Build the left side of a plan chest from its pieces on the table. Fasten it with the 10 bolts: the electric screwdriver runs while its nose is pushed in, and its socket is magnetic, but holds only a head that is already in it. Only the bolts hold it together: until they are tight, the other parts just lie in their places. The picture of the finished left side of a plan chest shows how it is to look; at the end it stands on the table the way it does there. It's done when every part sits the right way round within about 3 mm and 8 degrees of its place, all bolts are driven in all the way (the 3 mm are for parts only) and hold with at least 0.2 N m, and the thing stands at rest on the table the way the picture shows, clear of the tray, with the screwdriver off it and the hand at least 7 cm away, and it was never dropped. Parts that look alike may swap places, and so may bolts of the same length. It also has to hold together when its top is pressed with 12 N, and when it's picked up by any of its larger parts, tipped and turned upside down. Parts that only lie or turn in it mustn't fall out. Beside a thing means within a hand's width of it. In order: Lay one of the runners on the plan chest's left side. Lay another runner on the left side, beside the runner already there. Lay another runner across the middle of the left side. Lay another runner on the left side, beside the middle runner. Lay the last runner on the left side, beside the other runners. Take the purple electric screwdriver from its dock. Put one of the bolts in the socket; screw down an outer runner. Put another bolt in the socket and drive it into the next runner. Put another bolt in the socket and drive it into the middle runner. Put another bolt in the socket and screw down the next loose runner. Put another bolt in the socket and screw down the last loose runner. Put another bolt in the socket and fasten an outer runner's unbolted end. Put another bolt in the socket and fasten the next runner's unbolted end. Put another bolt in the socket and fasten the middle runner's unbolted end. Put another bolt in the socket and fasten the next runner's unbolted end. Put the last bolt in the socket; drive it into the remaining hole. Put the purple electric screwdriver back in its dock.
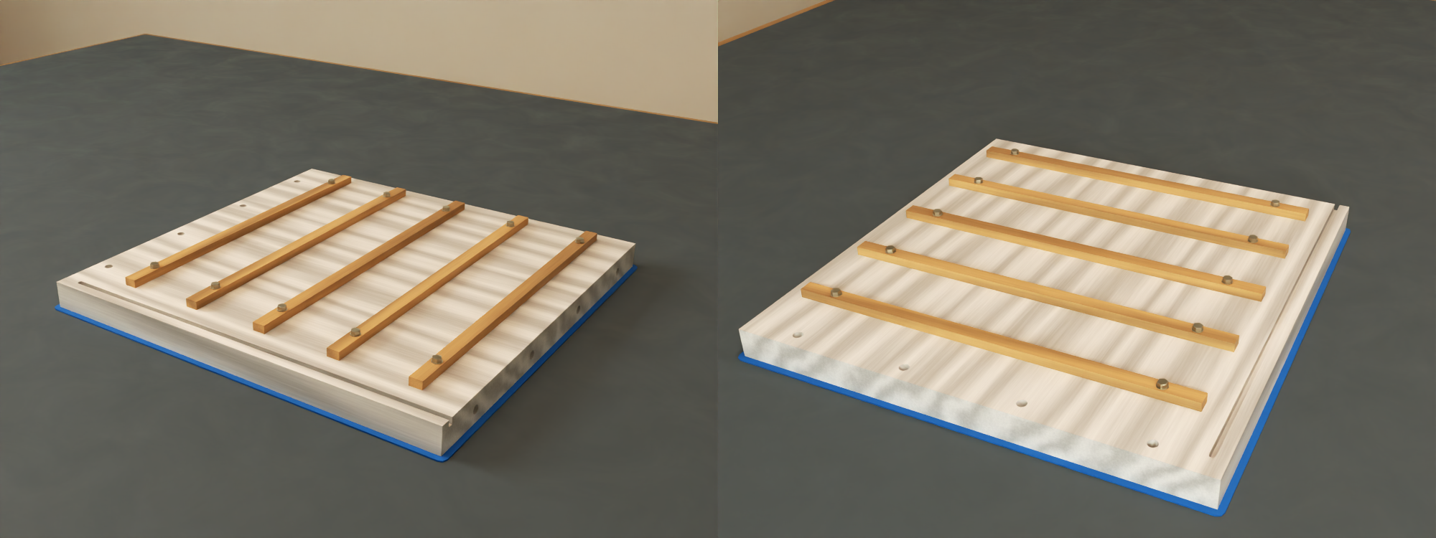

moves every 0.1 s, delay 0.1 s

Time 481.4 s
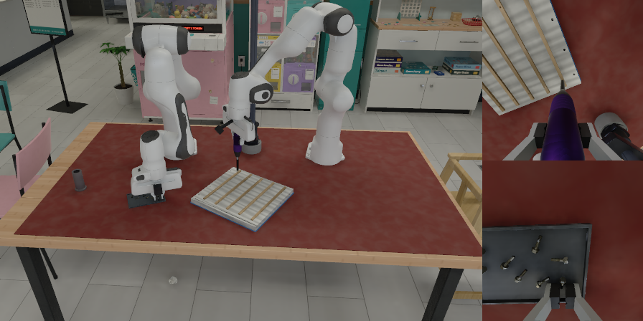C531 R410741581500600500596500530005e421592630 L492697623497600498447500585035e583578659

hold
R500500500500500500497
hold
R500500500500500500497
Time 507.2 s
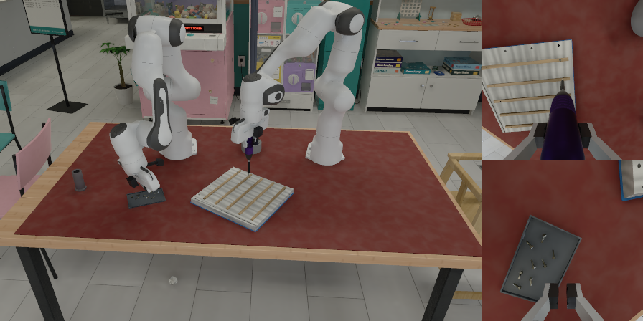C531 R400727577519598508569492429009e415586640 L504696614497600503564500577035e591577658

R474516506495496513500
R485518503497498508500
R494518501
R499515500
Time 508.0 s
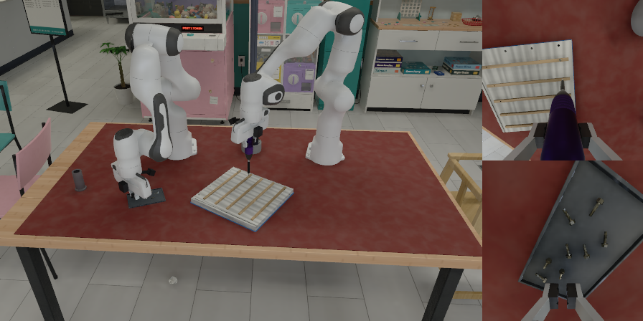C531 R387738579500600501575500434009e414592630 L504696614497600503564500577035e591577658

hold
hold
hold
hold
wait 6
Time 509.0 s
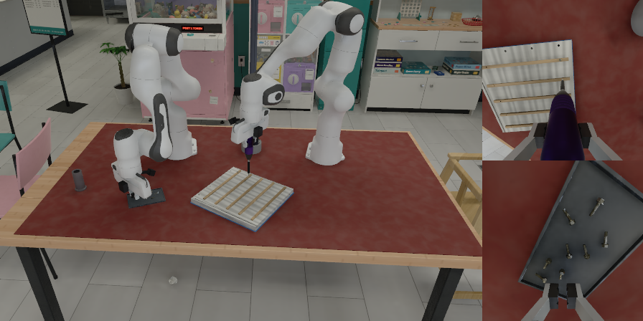C531 R387738579500600500575500434009e414592630 L504696614497600503564500577035e591577658

hold
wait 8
R500502500 L500500500
R499504500
R499506501 L500501500
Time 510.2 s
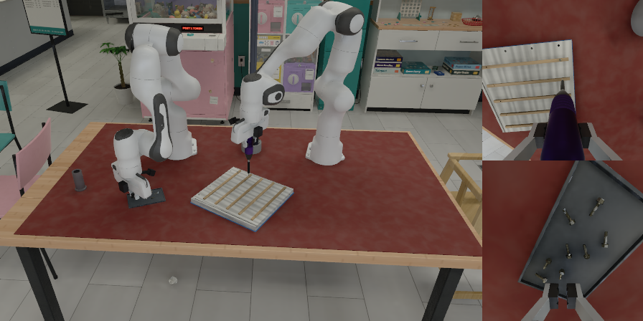C531 R387738579500600500575500434009e414592630 L504696614497600503564500577035e591577658

R500506500 L500501499
R500505500 L500502499
R499503501 L500503500
R500502501 L500503500
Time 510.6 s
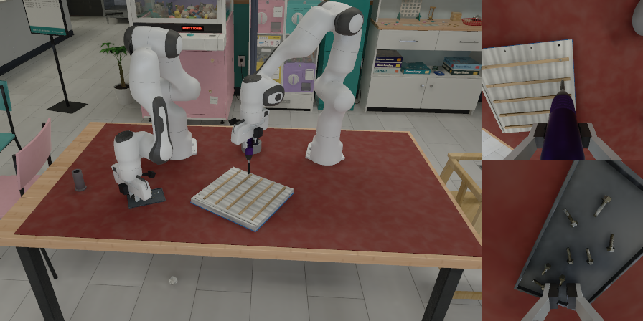C531 R387740579500600500575500433009e413594628 L504697614497600503564500577035e590577658

hold
L500502500
hold
hold
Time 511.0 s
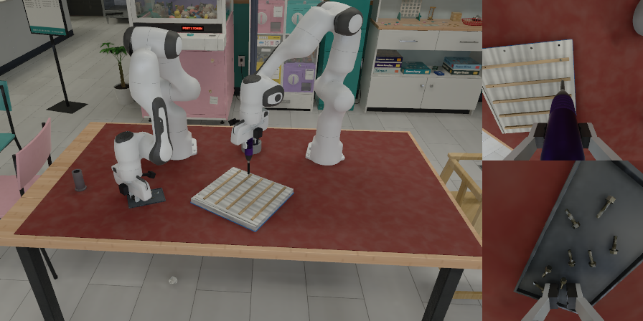C531 R387741580500600500575500433009e413594628 L504697614497600503564500577035e590578658

hold
hold
hold
hold
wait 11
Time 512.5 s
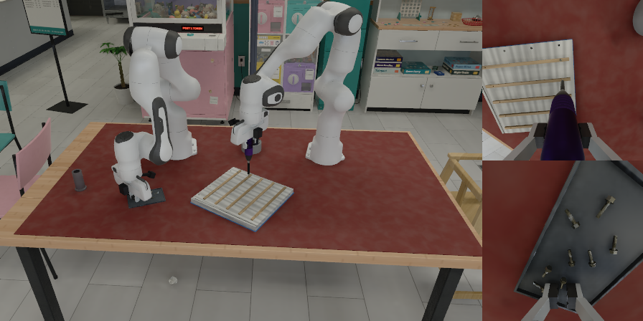C531 R387741580500600500575500434009e413594628 L504697614497600503564500577035e590578658

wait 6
R500500500500501500497
hold
hold
R500500500500499500497
hold
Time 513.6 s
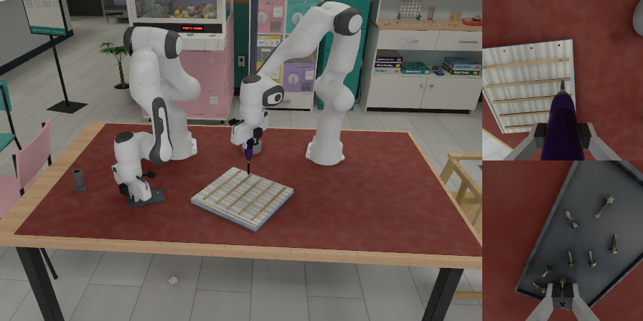C531 R387741580500600500574500433002e413594628 L504697614497600503564500577035e590578658

hold
hold
hold
R500500500500501500509
hold
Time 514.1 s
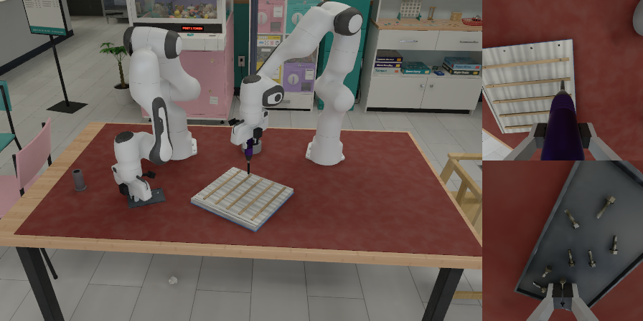C531 R387741580500600500575500433001e413594628 L504697614497600503564500577035e590578658

hold
hold
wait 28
R500499500500500500490
R500495500 L500501501
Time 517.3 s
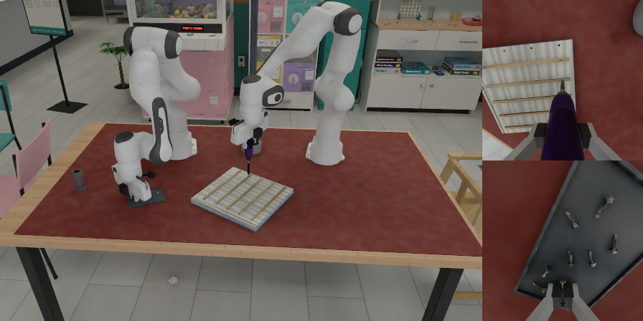C531 R387741580500600500574500433002e413594628 L504697614497600503564500577035e590578658

R500490500 L500500501
R503484500500500499500 L500500502
R507479500501501496500 L500500502
R517476499503503492500 L500499503
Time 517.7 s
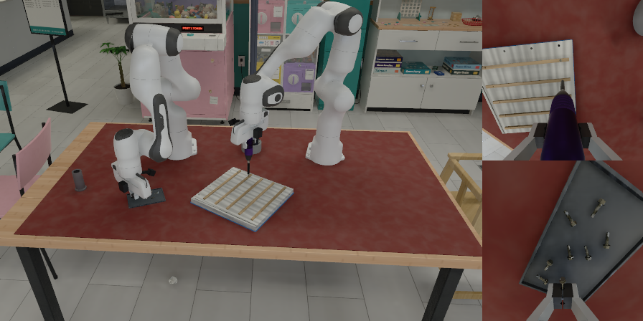C531 R387737580500600500574500433001e414591631 L504697614497600503564500577035e590578658

R528478499506505487500
R542482500509506482500 L500499500
R552487502511507478500 L500499497
R556489504513508475500 L500500497
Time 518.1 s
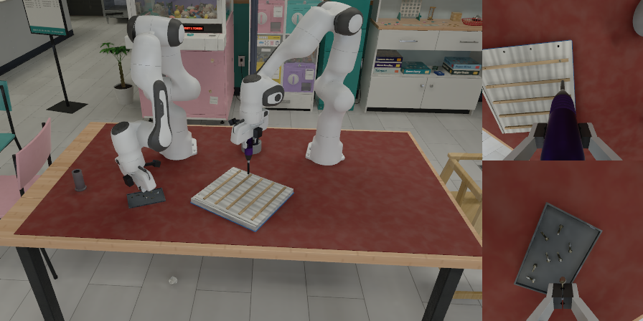C531 R399728579518598507569493428001e414586640 L504697615497600502564501577035e590577658

R557490505514508474500 L500501499
R557490506515508474500
R557490508515508474500
R556489512516508475500
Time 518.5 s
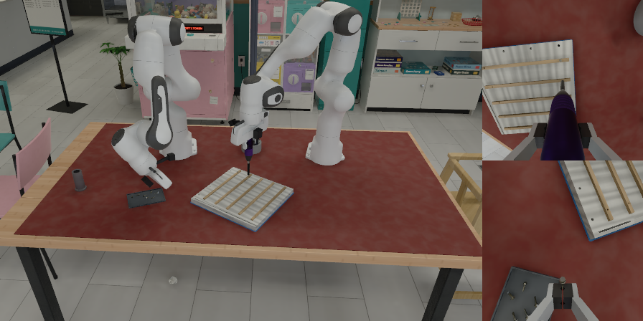C531 R423724582552583521556486418001e415586640 L504698614497600503564500577035e589578658

R556489515517506475500
R555489518518505475500e504511481
R552489520518505475500
R548490520517504477500
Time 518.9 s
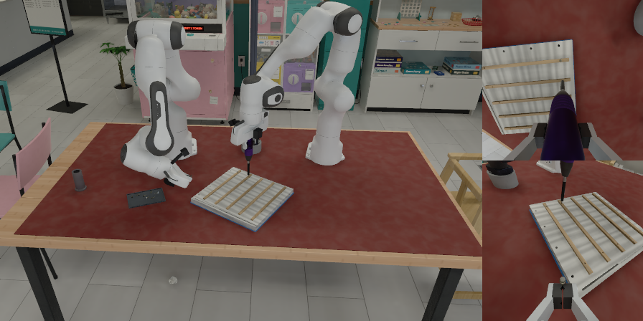C531 R447719588578554531543490410001e416589634 L504698614497600503564500577035e589578658

R542491518516503479500
R532493515513502484500
R521496510509502489500
R511498505504501494500
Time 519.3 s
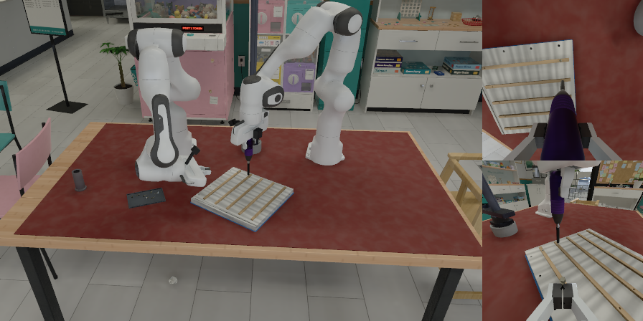C531 R464715595591522536537499407001e417595626 L504698614497600503564500577035e589578658

hold
hold
hold
hold
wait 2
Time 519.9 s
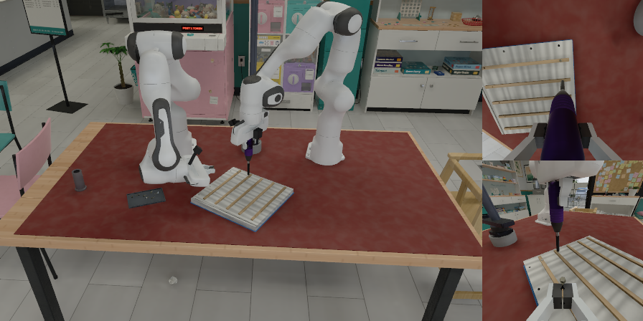C531 R467715597592516536536500407001e417596625 L504698614497600503564500577035e589578658

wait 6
L500500500
L500501500
L500503500
L500503500
L500503500
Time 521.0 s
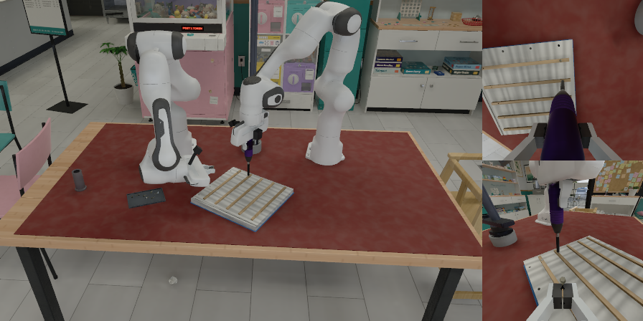C531 R467715597592516536536500407001e417596625 L504699614497600503564500577035e589578657

L500504500
L500505500
L500505500
L500506500
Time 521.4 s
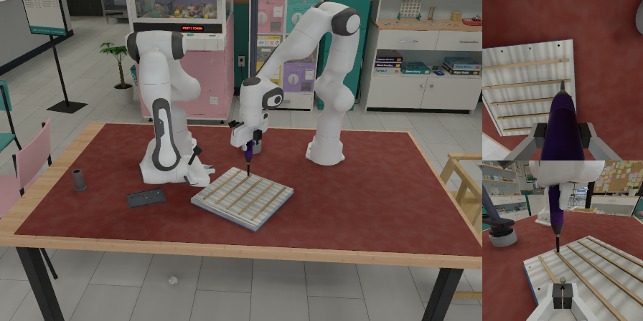C531 R467715597592516536536500407001e417596625 L504699614497600503564500577035e588578657

L501506501
hold
L501506501
hold
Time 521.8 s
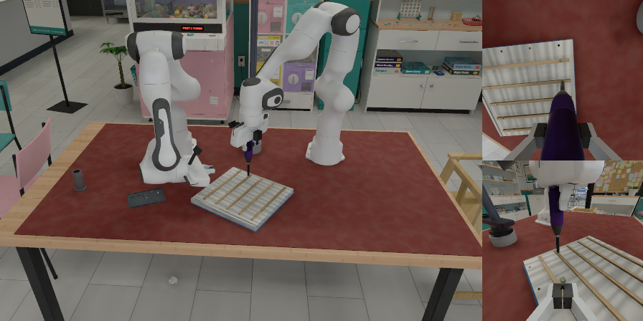C531 R467715597592516536536500407001e417596625 L504700614497600503564500577035e587578657

hold
hold
hold
hold
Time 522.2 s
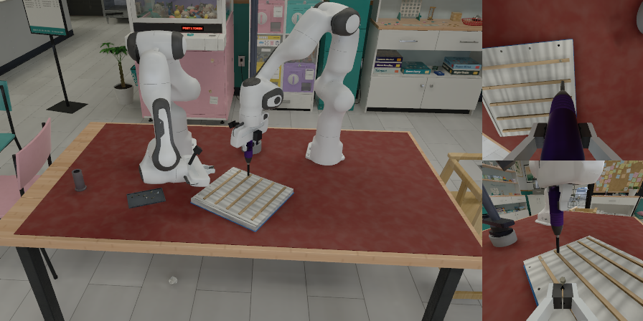C531 R467715597592516536536500407001e417596625 L504700614497600503564500577035e587578657

L501506500
hold
L500506500
hold
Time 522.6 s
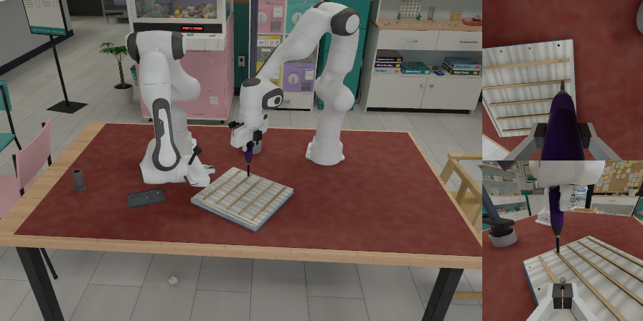C531 R467715597592516536536500407001e417596625 L504700614497600503564499577035e587578657

hold
hold
hold
L501506501
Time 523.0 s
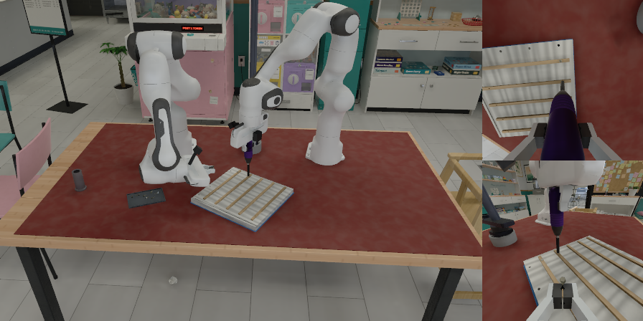C531 R467715597592516536536500407001e417596625 L503700614497600503564499577035e587578657

hold
hold
hold
hold
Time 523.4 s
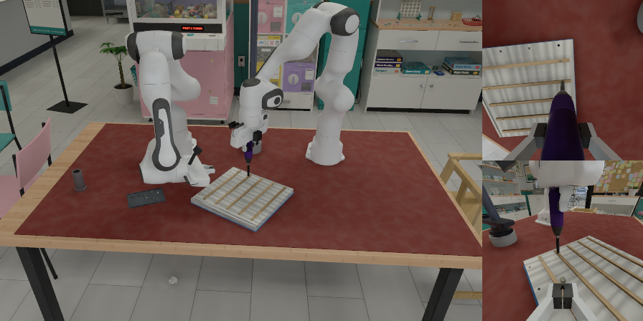C531 R467715597592516536536500407001e417596625 L504700614497600503564499577035e587578657

hold
L501506500
hold
hold
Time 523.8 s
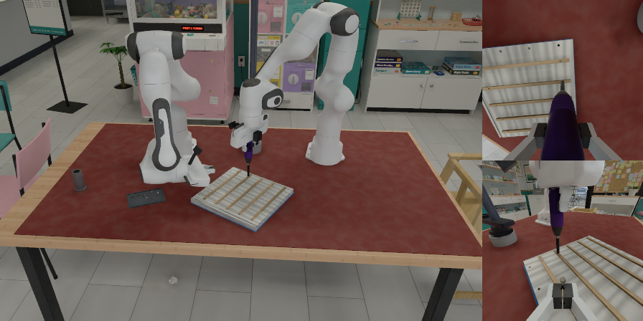C531 R467715597592516536536500407001e417596625 L504701614497600503564499577035e587578657

L501506501
hold
hold
hold
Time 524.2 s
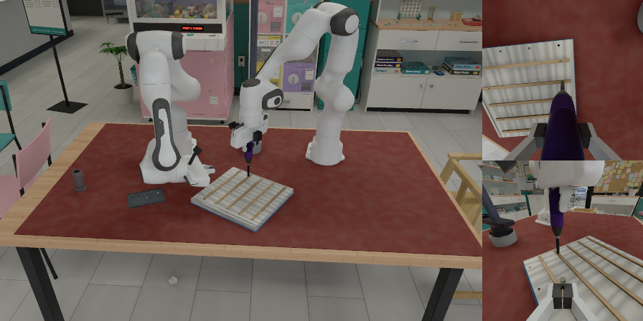C531 R467715597592516536536500407001e417596625 L504701614497600503564500577035e587578657

L500506501
hold
hold
L501506500
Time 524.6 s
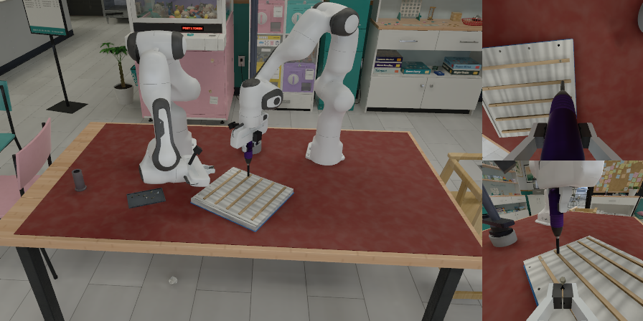C531 R467715597592516536536500407001e417596625 L503701614498600503564499577035e586578657

hold
hold
L501506501
hold
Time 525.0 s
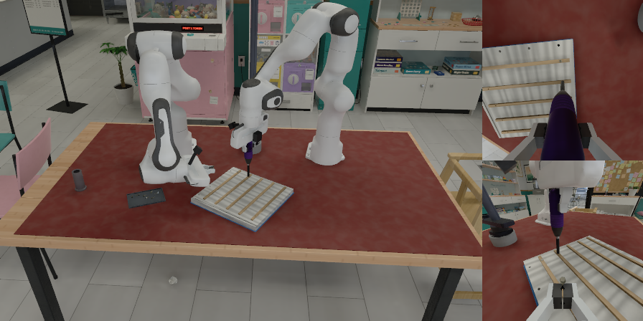C531 R467715597592516536536500407001e417596625 L504701614497600503564499577035e586578657

hold
hold
hold
hold
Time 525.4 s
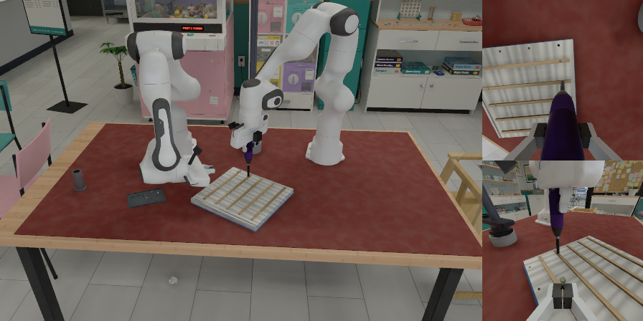C531 R467715597592516536536500407001e417596625 L504701614497600503564500577035e586578657

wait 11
L501505500
L501501500
L501495500
L500487499
L496479497
L489468494
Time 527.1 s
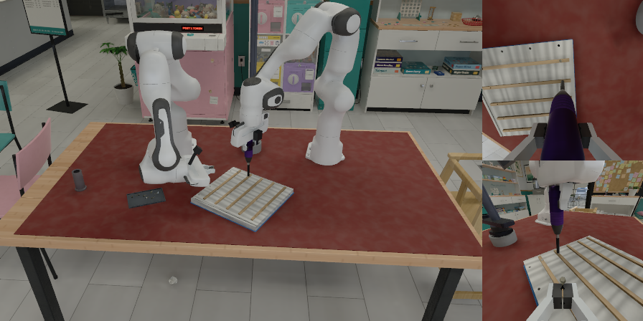C531 R467715597592516536536500407001e417596625 L504699614497600503564500577035e588578657

L481463491
L473461488
L467462485
L464464484
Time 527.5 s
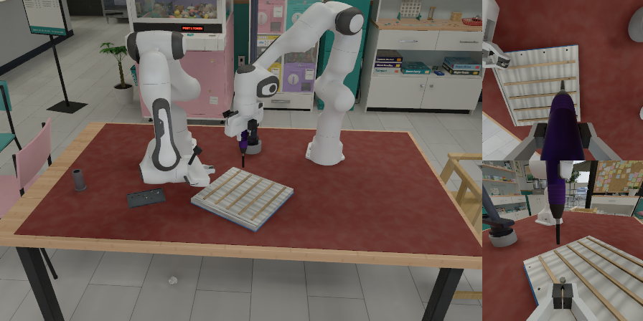C531 R467715597592516536536500407001e417596625 L496684610497600503564500577035e591577658

L462467482
L460472480
L461480480
L466491483
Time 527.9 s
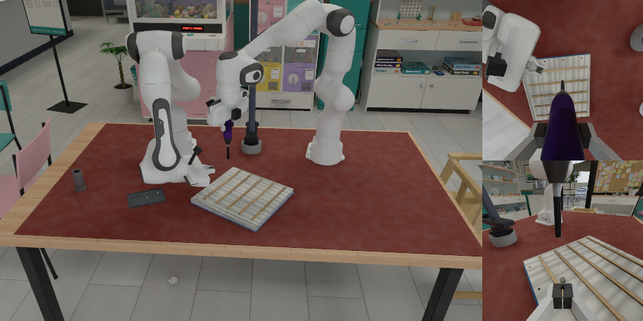C531 R467715597592516536536500407001e417596625 L480670602497600503564499576035e580579656

L473501487
L483508491
L491509495
L497506498
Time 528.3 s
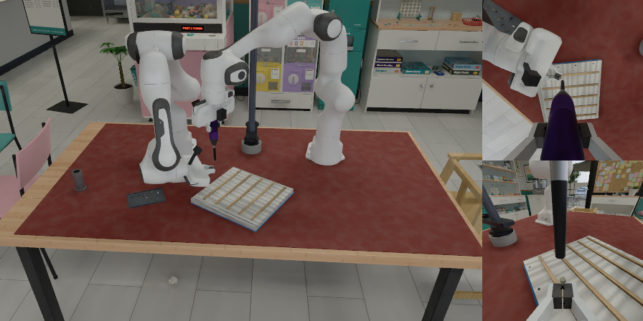C531 R467715597592516536536500407001e417596625 L468670597497600503564499577035e569583652

L499504500
hold
hold
hold
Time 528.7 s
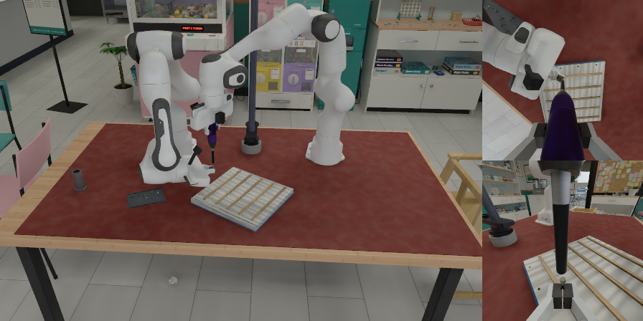C531 R467715597592516536536500407001e417596625 L467672596497600503564500577035e568583652

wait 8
L500502499
L500506499
L500507499
L500504500
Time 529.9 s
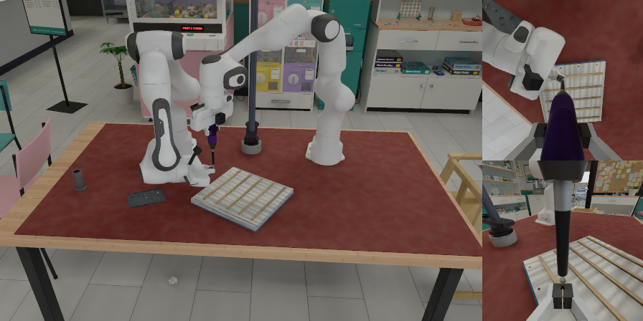C531 R467715597592516536536500407001e417596625 L468674596497600503564500577035e567584652

L500502500
L500502500
L500502500
L501501500
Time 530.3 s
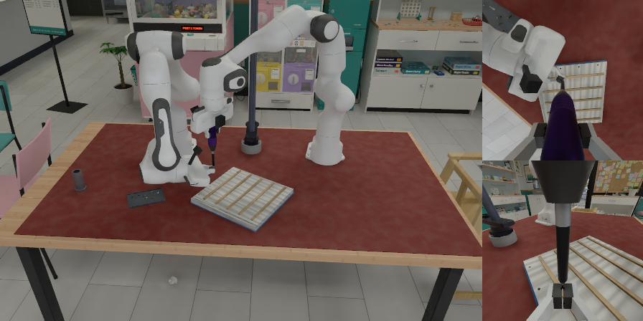C531 R467715597592516536536500407001e417596625 L468675596497600503564500577035e567584652

L501501500
hold
hold
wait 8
L500500500500498500500
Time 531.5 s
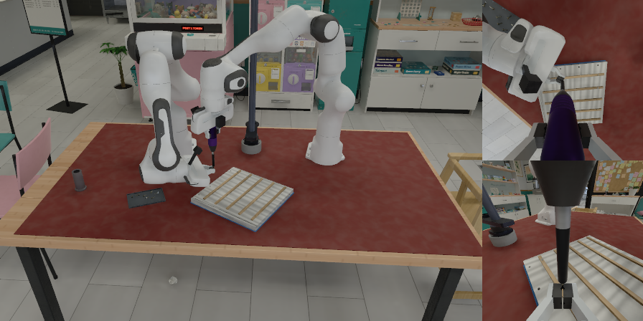C531 R467715597592516536536500407001e417596625 L468676596496600503564500577035e567584652

L500500500500492500500
L500500501500485500500
L500500502499482499500
L500500502500482499500
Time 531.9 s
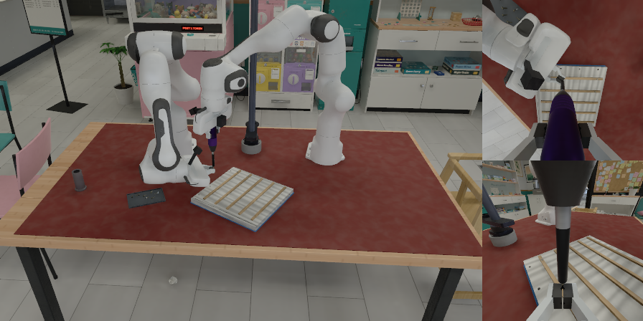C531 R467715597592516536536500407001e417596625 L468676596496600502551500586035e567584652

L500500501500482500500
L500500500501482500500e498500504
L500500500500482500500
L500499500500482500500
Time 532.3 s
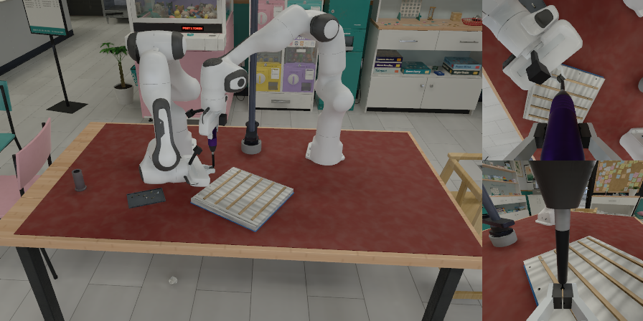C531 R467715597592516536536500407001e417596625 L468676596496600501526500597035e567584653

L501498500500482500500
L501499501500482500500
L500499501500482500500
L500498500500483499500
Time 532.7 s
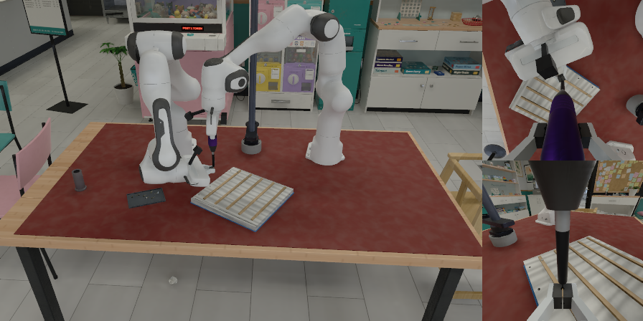C531 R467715597592516536536500407001e417596625 L468676597495600499498501600035e567583653

L499498500501483499500
L500498500500482500500
L500499501500482500500
L499499501500482500500
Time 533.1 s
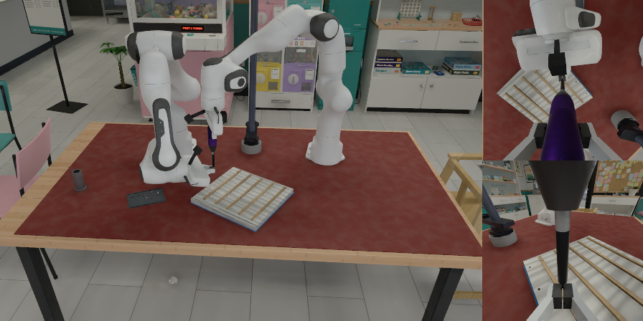C531 R467715597592516536536500407001e417596625 L468676597496600498471501596035e567583654

L499499500501482500500
L500499500500484500500
L500500500500494500500
L500500500500503500500
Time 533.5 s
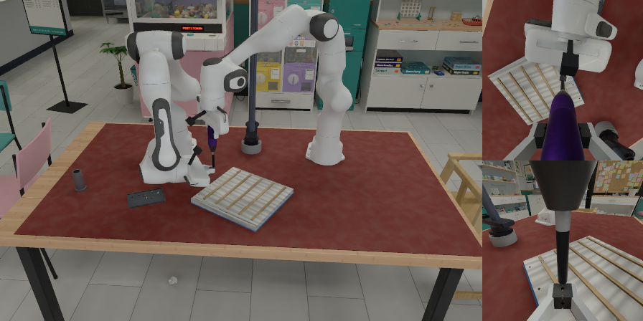C531 R467715597592516536536500407001e417596625 L468676597497600498449500586035e567584654

L500500500500505500500
hold
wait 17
R500500500500500500514
R500500500500500500511
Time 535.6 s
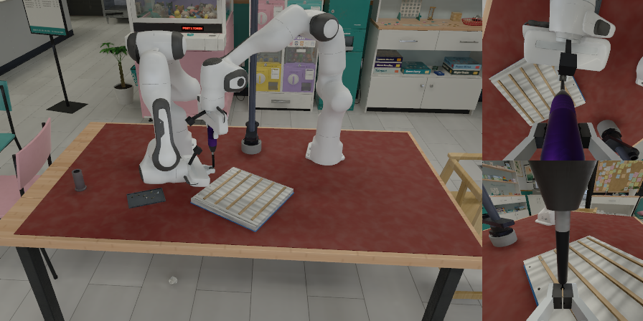C531 R467715597592516536536500407001e417596625 L468676597497600498453500588035e567584654

hold
hold
R498499499
R494499497
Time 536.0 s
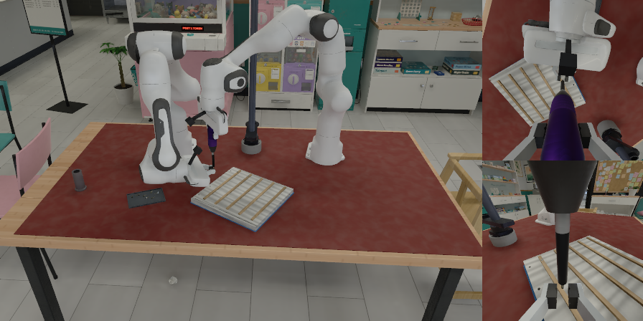C531 R467715597592516536536500407012e417596625 L468677597497600498453500588035e567584654

R487499495500500502500 L503500501500499500500
R480500494500500504500 L509502502
R473501493499501509500 L519504504
R467504493498501517500 L529508506500499500500
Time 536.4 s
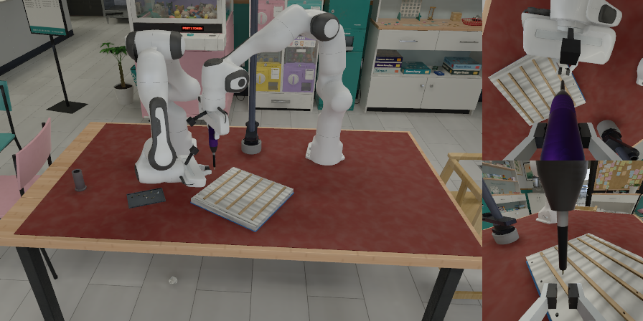C531 R462714595592518536536501407012e415596625 L469677597497600498452500588035e568583654

R461507494496502524500 L538510508500498501500
R458511496495503530500 L545512510501498500500
R456513497495504533500 L550512511501498500500
R455513498494505535500 L553513511500498500500
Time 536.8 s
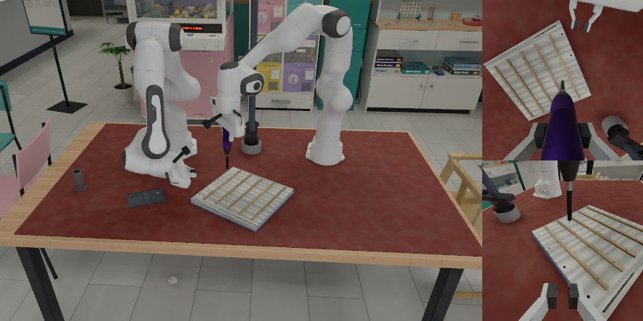C531 R446717592582548531531508405012e415589635 L485681600496600498450500587035e580579655

R454513499493505536500 L552514510500498499500
R455512499492506535500 L548515509501498499500e536498502
R455512497491507535500 L539516507501498499500
R455512497490507534500 L529516506
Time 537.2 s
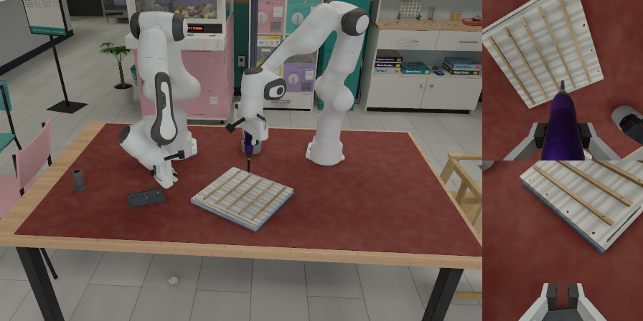C531 R426723592551584520518512402012e416583647 L507688605496600497448500585035e597577657

R460513497490507531500 L519514504
R467516498491506526500 L510511502
R477519499493504519500 L503508501
R486521500496502512500 L500505501
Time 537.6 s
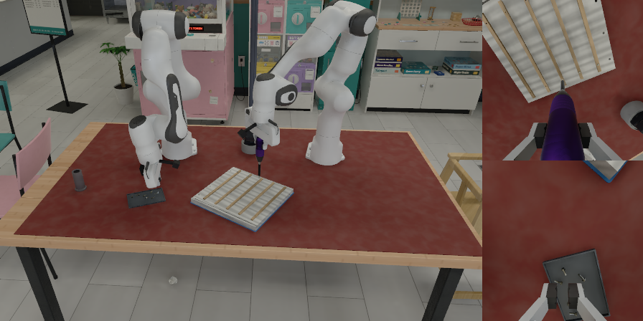C531 R409728590511599504503504400012e418583647 L516694607496600498447500585035e601577657

R493519499498501507500
R498517499499500503500
R500512499 L500499500
R500506500
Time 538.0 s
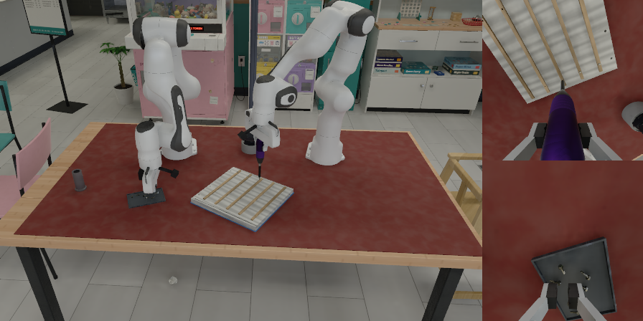C531 R405736590500600500501500400012e420588637 L516696607496600498447500585035e600577657

hold
hold
hold
hold
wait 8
